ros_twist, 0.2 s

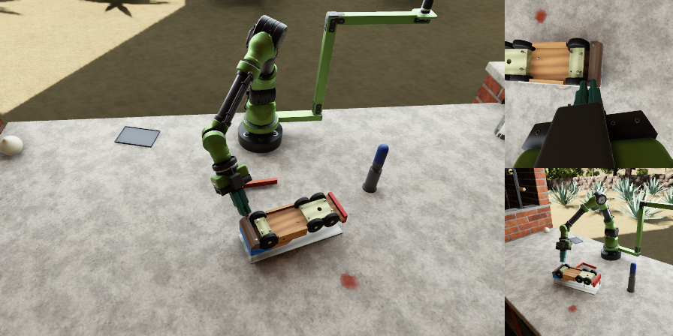R 435 -86 879, 46 33 -82, 49 -87 -7, 6. Camera 1060 -115 1685, -70 6 -71, 7 100 1

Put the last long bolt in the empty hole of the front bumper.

twist: {linear: {x: 0.000, y: 0.000, z: 0.000}, angular: {x: 0.00, y: 0.00, z: 0.00}}
gripper: {position: 0.000}
